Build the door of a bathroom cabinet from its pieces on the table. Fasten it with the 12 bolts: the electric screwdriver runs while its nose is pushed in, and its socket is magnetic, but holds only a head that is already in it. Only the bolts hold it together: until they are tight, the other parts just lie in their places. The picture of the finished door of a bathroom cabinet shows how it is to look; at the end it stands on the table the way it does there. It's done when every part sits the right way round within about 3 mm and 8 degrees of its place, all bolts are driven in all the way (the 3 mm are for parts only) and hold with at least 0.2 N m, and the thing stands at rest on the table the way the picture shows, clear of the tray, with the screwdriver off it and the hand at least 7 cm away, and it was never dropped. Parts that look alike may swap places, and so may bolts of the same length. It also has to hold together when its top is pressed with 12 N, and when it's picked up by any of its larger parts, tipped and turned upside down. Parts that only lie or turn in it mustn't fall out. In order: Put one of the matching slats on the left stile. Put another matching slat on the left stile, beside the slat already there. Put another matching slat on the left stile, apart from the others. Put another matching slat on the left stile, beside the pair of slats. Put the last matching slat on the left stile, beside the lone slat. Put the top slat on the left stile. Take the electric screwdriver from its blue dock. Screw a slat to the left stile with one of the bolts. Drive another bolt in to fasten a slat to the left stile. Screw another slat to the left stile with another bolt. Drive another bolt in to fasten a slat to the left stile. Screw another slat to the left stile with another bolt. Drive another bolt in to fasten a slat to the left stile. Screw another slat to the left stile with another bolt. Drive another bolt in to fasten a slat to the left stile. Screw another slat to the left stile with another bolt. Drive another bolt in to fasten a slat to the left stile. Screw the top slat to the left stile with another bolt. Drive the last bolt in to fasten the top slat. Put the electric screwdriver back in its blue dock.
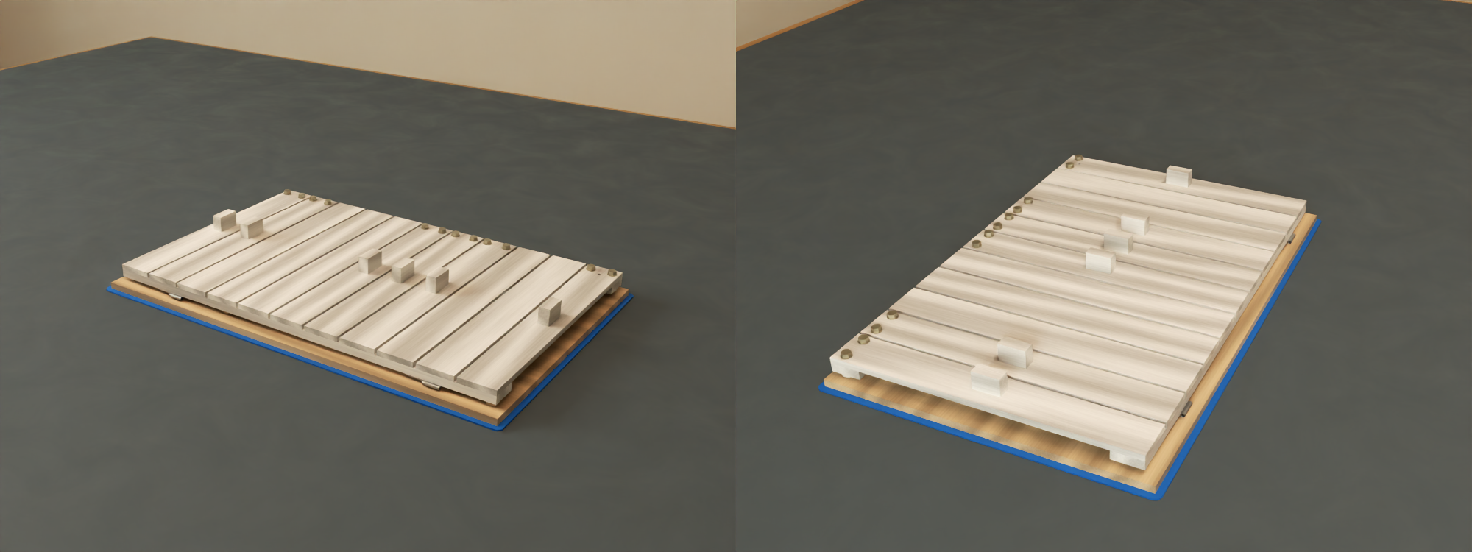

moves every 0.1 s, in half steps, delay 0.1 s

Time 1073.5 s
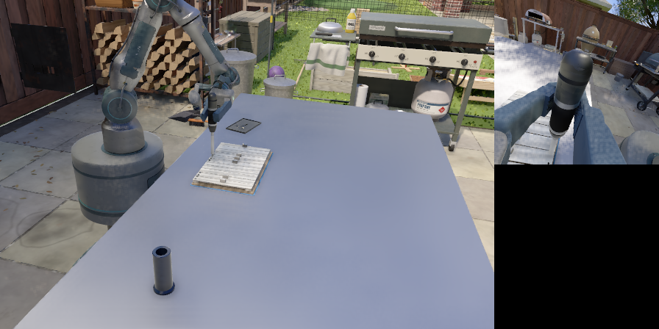C527 R469623572475527407403500526026e428531618

R496506499
R498502501
hold
hold
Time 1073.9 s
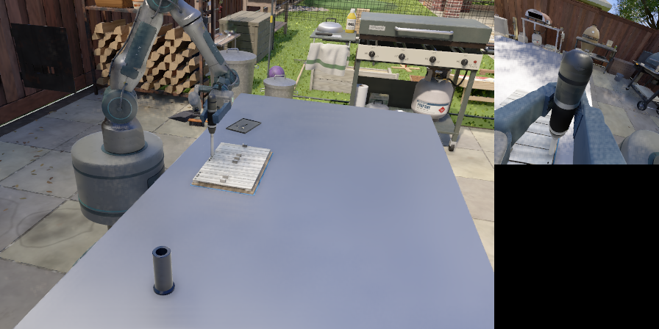C527 R468624572475527407403500526026e429531618

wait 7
R498500501
R498502501
R498506501
R498506499
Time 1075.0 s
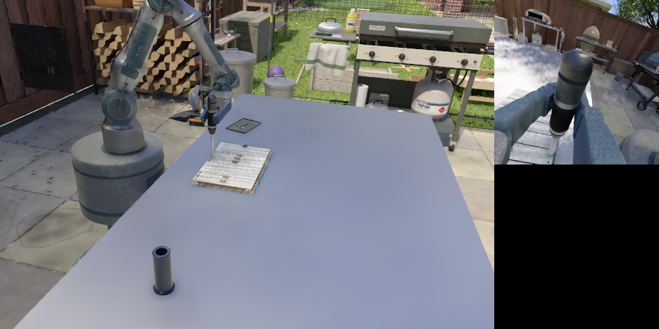C527 R468625573475527407403500526026e429532619

R499508498
R499508498
hold
R498504499
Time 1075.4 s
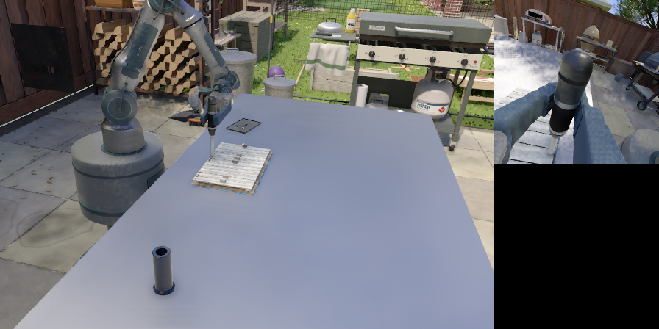C527 R468626573475527407403500526026e430532619

R498506499
hold
hold
hold
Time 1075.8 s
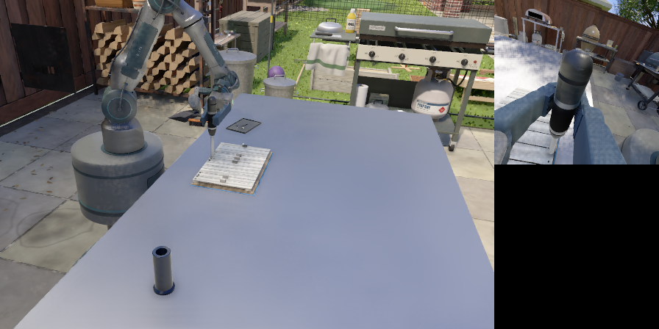C527 R468626573475527407403500526026e430532619

hold
R496504501
hold
R496504499
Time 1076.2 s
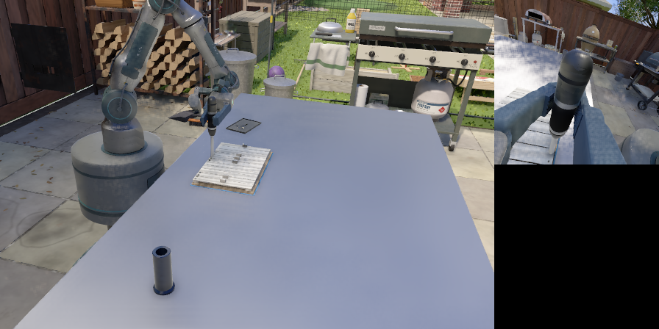C527 R468626573475526407403501526026e430532619

hold
hold
hold
R498504501
